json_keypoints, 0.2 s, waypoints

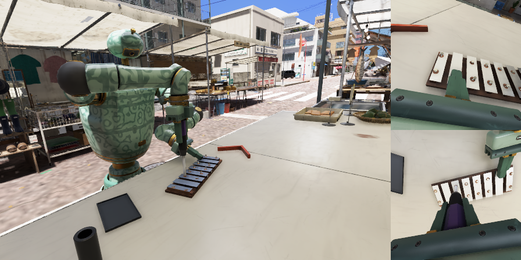R 522 -195 169, 0 0 -100, 0 100 0, 29. L 511 -34 33, 88 0 -47, 0 -100 1, 0. Base. Camera 874 -787 374, -43 87 -25, 90 44 -5
{"right": {"points": [521.9, -194.2, 288.5, 521.6, -219.1, 168.6, 521.8, -170.3, 168.4]}, "left": {"points": [404.5, -34.0, 88.9, 510.6, -44.1, 32.7, 510.5, -24.1, 32.6]}, "base": [0.0, 0.0, 0.000]}

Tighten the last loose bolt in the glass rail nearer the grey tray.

{"right": {"points": [523.7, -194.8, 283.3, 523.0, -214.0, 163.3, 523.2, -175.5, 163.3]}, "left": {"points": [406.7, -33.2, 80.5, 510.7, -43.0, 20.6, 510.6, -23.0, 20.5]}}
